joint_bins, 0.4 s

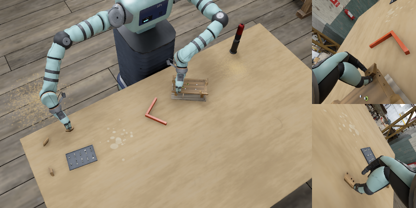R joints 51 102 -97 61 -3 43 74, 379 -709 55, 1 -9 -100, 99 16 -1, 18, tips 13 18 104, 12 61 105, 6 36 62. L joints 95 29 -89 94 -148 61 -128, 517 -89 87, 2 -4 -100, -82 57 -4, 5, tips 13 -27 104, 13 -52 105, 6 -38 53. Torso joints 198. Base. Camera 1254 -688 1492, -44 27 -86, 53 85 0

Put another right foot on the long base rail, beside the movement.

128 128 128 128 128 128 128 56 128 128 128 128 128 128 128 128 128 127 128 127 127 127 127 128 0 128 128 128 128 128 128 128 128 128 128 128 128 128
